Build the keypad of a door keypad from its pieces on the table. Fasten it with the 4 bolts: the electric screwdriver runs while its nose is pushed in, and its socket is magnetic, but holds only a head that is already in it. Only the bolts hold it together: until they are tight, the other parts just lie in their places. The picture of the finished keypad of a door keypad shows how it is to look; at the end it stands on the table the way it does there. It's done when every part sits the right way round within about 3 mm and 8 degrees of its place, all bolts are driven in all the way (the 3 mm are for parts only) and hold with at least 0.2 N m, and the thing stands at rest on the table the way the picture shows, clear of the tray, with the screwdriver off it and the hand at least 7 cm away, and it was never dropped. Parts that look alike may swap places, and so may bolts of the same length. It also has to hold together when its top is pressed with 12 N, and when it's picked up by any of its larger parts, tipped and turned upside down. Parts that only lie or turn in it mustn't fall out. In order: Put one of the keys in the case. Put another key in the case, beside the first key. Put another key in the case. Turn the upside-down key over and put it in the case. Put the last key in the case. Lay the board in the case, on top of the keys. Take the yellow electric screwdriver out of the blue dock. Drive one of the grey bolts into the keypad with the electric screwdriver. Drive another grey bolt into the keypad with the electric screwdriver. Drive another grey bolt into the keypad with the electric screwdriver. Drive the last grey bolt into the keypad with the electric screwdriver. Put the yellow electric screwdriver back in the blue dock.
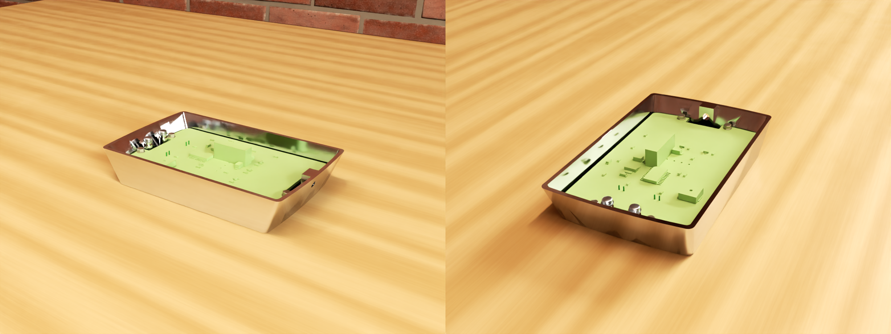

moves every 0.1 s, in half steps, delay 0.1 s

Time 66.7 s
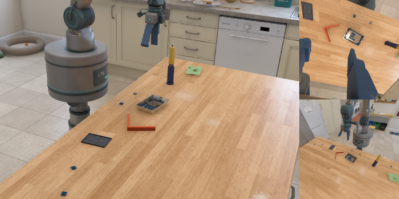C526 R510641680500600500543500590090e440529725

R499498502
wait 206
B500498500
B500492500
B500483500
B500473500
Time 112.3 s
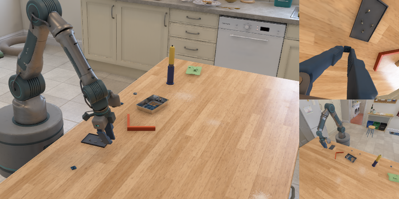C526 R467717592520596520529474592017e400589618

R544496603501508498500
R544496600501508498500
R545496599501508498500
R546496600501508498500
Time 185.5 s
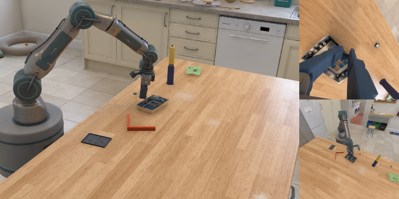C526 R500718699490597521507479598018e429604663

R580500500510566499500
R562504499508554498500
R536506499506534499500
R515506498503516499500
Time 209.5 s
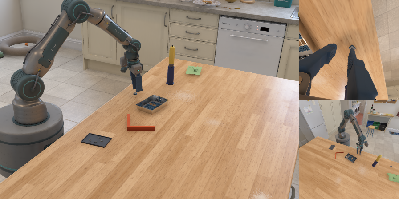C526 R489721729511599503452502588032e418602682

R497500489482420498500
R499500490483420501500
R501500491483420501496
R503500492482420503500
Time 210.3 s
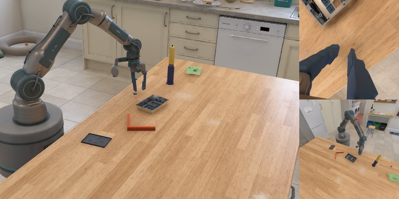C526 R490722725511599491401510488024e419604685

R502498501483420508500
R500500500482420510500
R501502503484420511496
R500502504483420513500
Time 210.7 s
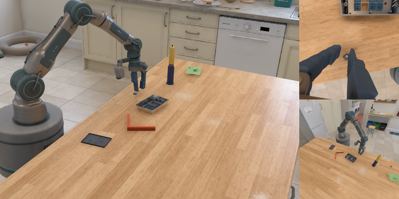C526 R491723726511598485424499435020e420606687

R499500506483422513500
R497502505483424513500
R495506504484428514500
R493508503488446511500
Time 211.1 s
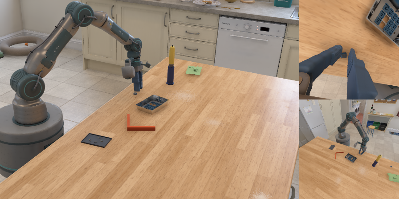C526 R491724727512597480471484406020e421608690

R496508502492470505500
R497510501497488501500
R497512501500496500500
R498512499
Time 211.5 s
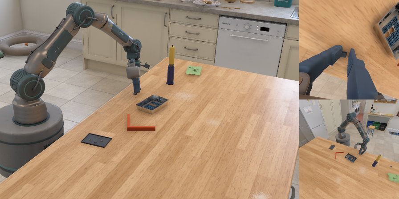C526 R490727728512597477492478403020e422610692

R498510499
R498508499
hold
R497500501
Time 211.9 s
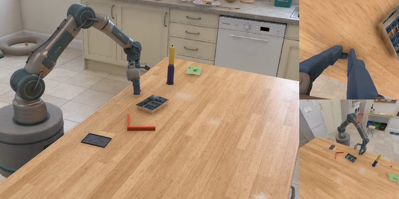C526 R490729728512597478492478403020e423611693

R496498502
R498500503
R499500502
hold
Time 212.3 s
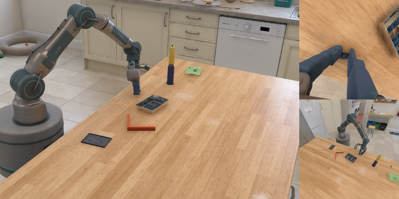C526 R490729728512597477491478403020e423612693

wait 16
R498500499498500499497
R498500499496500500500
R498500499493502500500
R498500499493502500500
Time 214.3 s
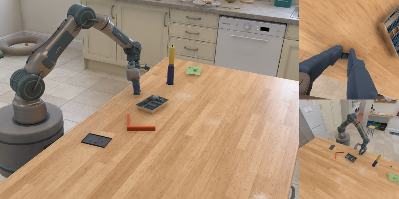C526 R490729728512596476492477403018e423612694

R498500499494500499500
R498500499491500499500
R498500499488502500500
R498500499490502501500
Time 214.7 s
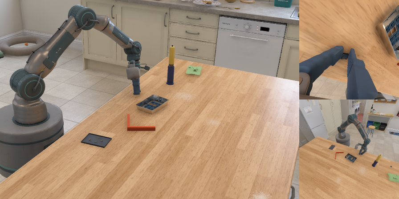C526 R490729728512595470491471405017e423614696

hold
hold
R499502497498500499496
hold
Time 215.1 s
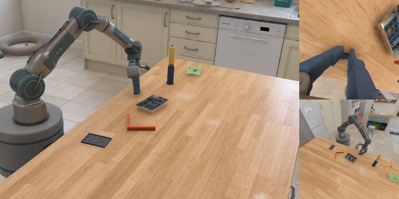C526 R490729728511594467490468406017e424616697

hold
R498502496
hold
hold
